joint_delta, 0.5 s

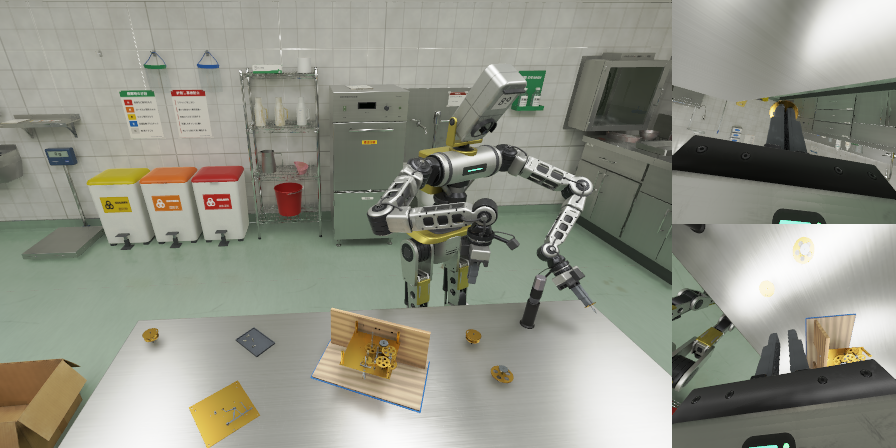R joints 65 59 -55 105 81 -106 -9, 430 -300 1053, -1 1 -100, 77 -64 -1, 13. L joints 70 38 -122 98 -4 -62 -58, 523 203 846, 82 8 -56, -12 99 -3, 3. Torso joints 490. Base. Camera 1017 -1034 1650, -80 40 -44, 45 89 0

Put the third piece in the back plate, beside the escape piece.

L689621528565961563318502 B500500500
